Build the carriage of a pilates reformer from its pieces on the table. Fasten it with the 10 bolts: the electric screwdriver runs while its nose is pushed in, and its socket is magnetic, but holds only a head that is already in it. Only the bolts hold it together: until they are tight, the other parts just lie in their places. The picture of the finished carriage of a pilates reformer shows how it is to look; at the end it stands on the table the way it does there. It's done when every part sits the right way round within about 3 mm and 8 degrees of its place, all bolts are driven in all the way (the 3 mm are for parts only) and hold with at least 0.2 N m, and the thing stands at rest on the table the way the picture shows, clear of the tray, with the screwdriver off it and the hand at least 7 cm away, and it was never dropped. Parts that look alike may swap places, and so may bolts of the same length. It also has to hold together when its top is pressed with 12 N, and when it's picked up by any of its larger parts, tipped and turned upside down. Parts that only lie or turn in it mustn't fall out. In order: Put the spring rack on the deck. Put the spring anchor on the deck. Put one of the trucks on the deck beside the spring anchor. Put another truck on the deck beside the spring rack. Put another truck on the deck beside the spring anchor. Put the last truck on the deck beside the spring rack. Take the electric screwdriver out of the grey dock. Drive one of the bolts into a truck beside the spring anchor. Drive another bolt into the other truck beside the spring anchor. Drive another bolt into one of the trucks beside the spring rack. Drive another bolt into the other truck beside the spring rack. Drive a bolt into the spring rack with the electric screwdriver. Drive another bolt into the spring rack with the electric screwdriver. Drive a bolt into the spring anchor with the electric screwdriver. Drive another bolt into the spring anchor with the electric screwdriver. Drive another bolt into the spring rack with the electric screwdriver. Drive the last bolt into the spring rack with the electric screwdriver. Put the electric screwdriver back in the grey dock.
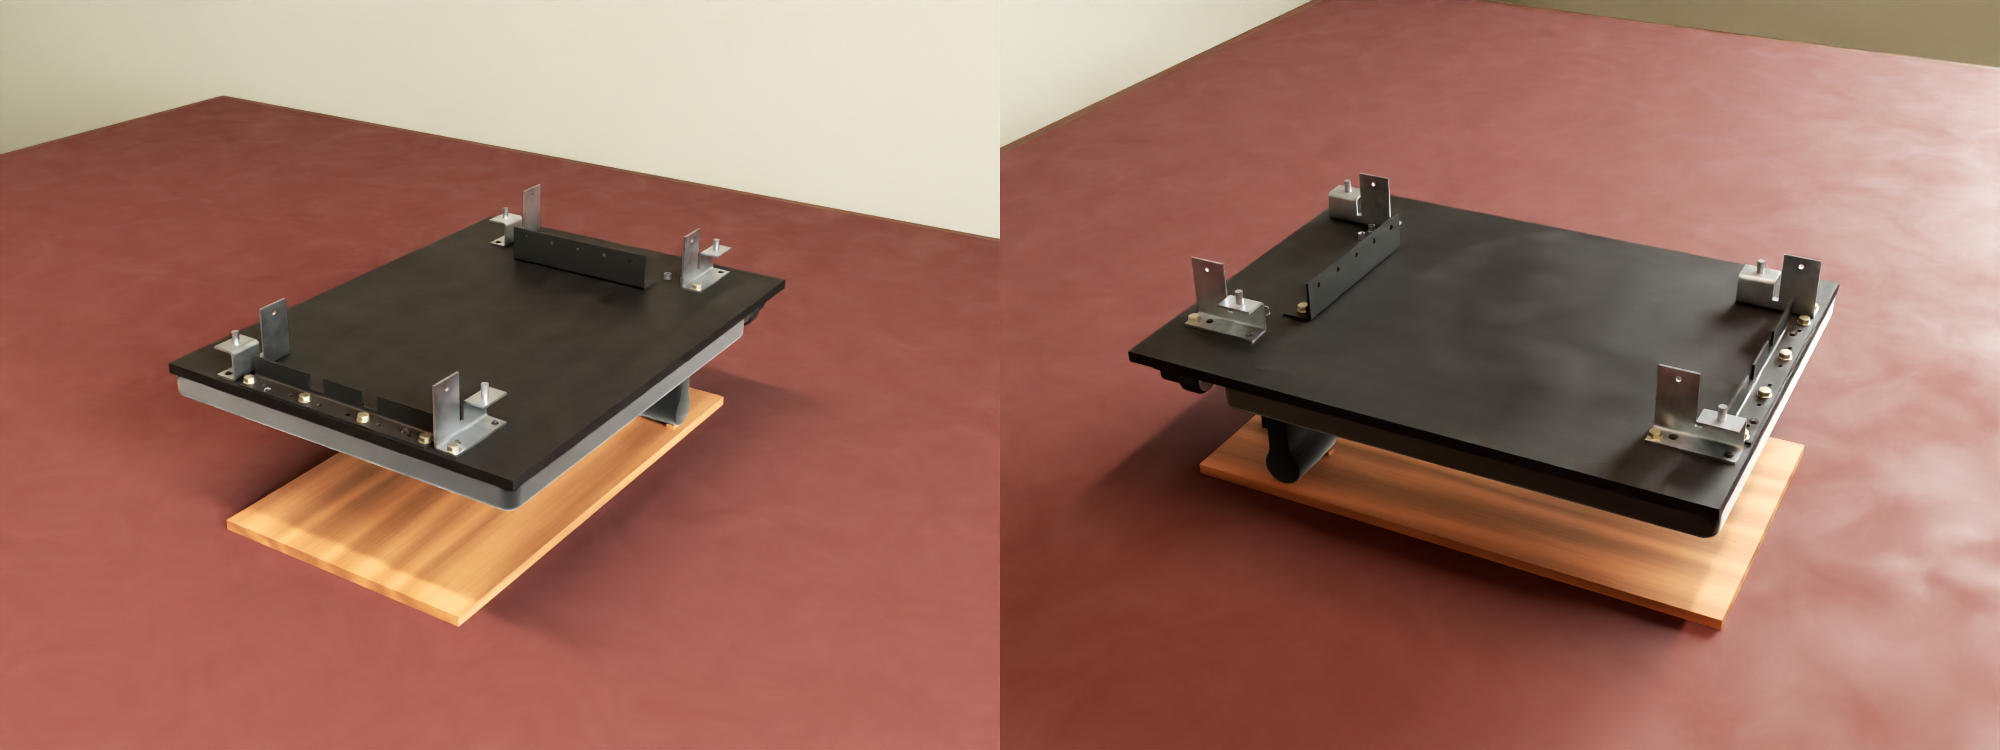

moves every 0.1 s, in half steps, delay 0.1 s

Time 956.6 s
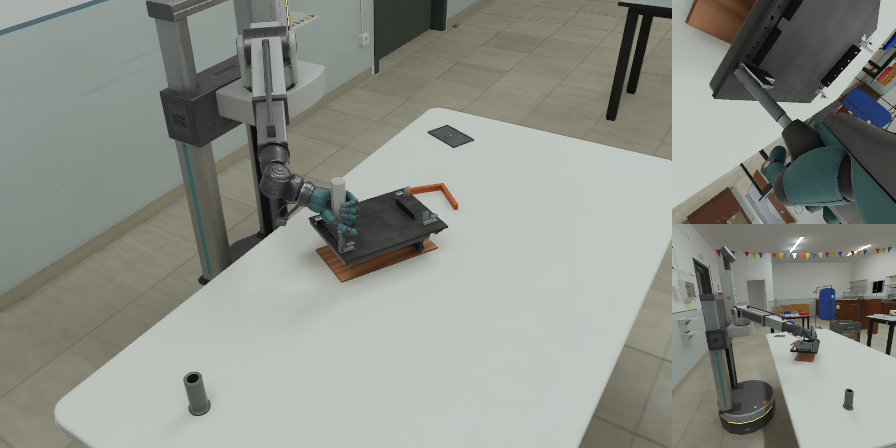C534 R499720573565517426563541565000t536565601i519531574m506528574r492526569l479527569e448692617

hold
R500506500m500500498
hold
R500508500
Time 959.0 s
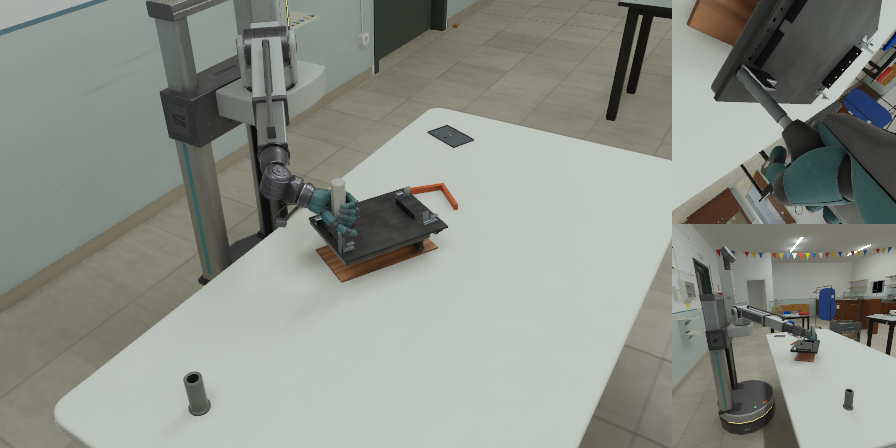C534 R499721573565517426563541566000t536565602i519532574m505529574r492526569l479527569e448692617

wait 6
Rt498506496m500500498
hold
Rl503501484
hold
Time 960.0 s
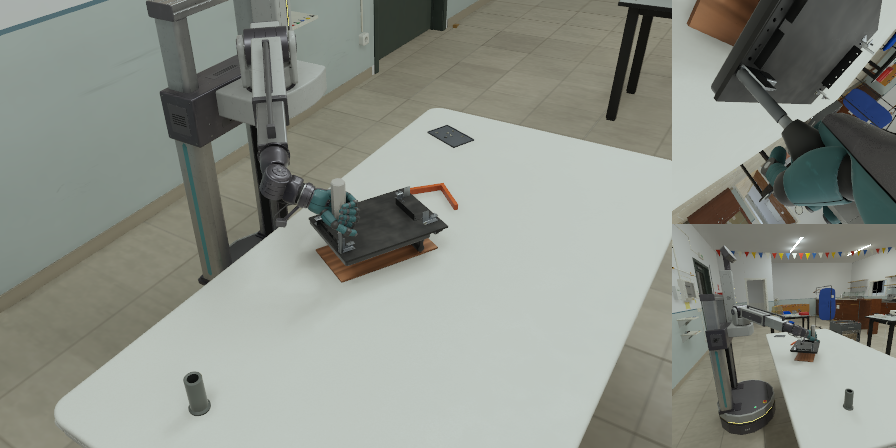C534 R499721573565517426563541565000t536565602i519532574m506529574r492526569l479527569e448692617

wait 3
Ri501498490
hold
hold
Rl504501484
R500504500r501503483
R500502500
R500498500
R503498501
R502496499i501499490
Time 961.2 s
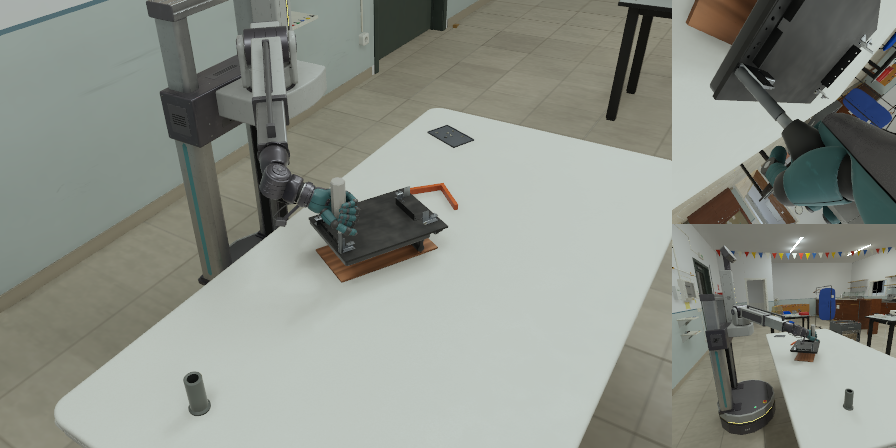C534 R499720573565517426563541565000t536565601i519531574m506529574r492526569l479527569e448692617

R500494500
R500492500
R500490500t498506497
hold
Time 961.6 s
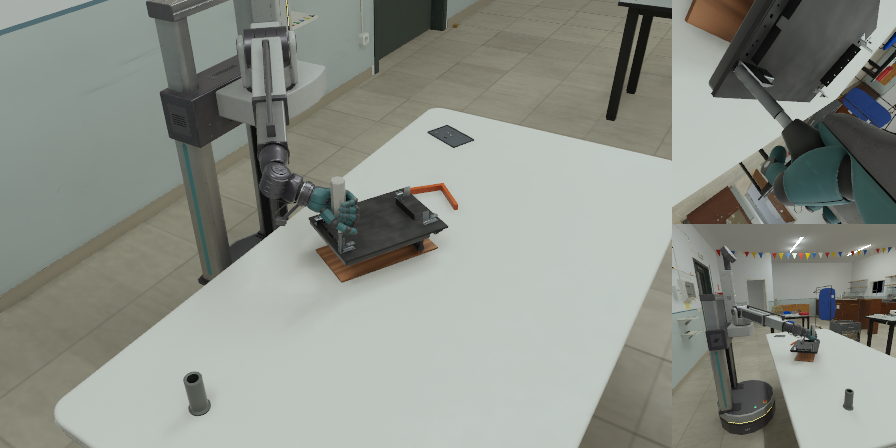C534 R498719573565517426564541565000t536565601i519531574m506529574r492526569l479527569e448691617

Rl503500485
R503498501l502500485
Rm499500497r500503483l503501484
Rl503500485
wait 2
Rm500500498
hold
R502494499
R503488498m501500498
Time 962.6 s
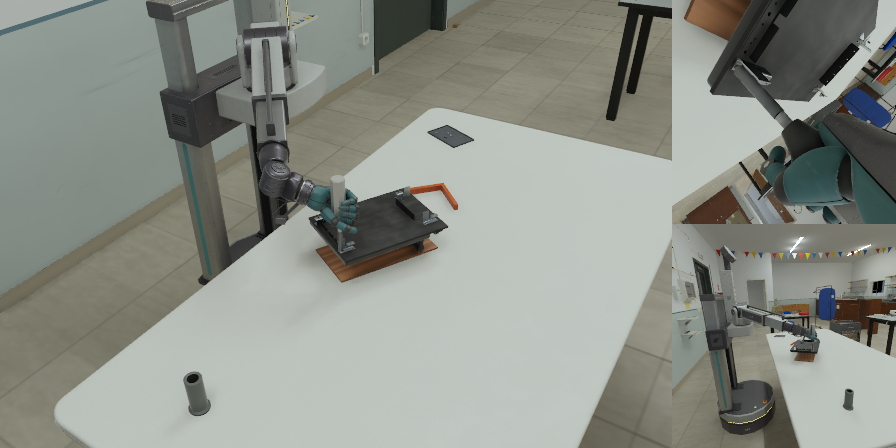C534 R498718573565517426563542565000t537565602i519531574m505529574r492526569l479527569e448691617

R505480497
R502472496i500499490
R495460496l504501485
R483452498
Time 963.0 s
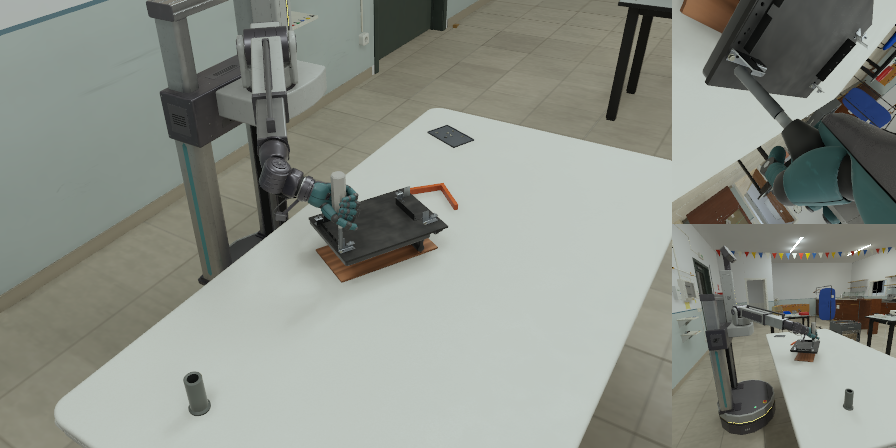C534 R499714572565517426563542565000t537565602i519531574m506529574r492526569l479527569e448687616

R464462498
R449482500r499503483
R453492499t498507496m500499498
R467494498
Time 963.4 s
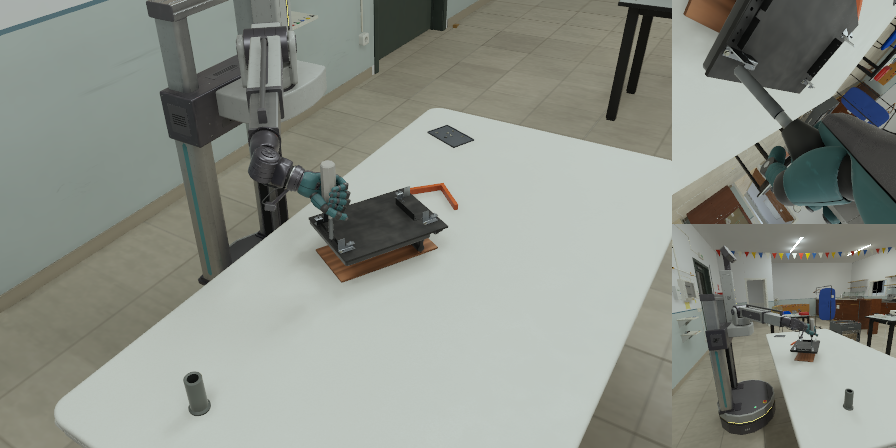C534 R491707572565517426563542565000t537565602i519531574m506529574r492526569l480527569e442681616

R486496499l503501484
Rl503500485
hold
hold
Rt497507496r500503483l504501484
